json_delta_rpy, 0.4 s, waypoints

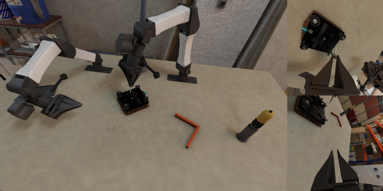R 491 -187 131, 5 94 -35, 33 31 89, 12. L 346 21 155, 20 -34 -92, 83 -44 34, 10. Camera 841 160 618, -68 -11 -73, -17 99 1

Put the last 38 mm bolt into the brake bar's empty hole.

{"right": {"position": {"x": -0.1, "y": 0.0, "z": 0.0}, "rotation": {"roll": 0.0, "pitch": 0.1, "yaw": 0.0}}, "left": {"position": {"x": -39.6, "y": 36.6, "z": -19.0}, "rotation": {"roll": 2.9, "pitch": 17.1, "yaw": 6.8}, "grip": 0.01}}
